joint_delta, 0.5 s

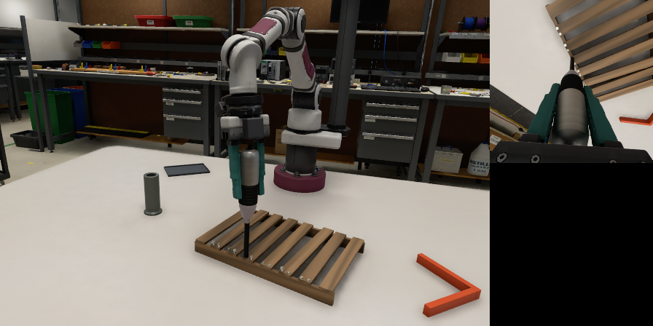R joints 7 44 66 -11 74 -75, 532 -27 175, 13 13 -98, -70 72 0, 36. Camera 1126 136 428, -91 -27 -31, -29 96 3

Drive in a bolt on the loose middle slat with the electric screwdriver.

R499497501498500499490
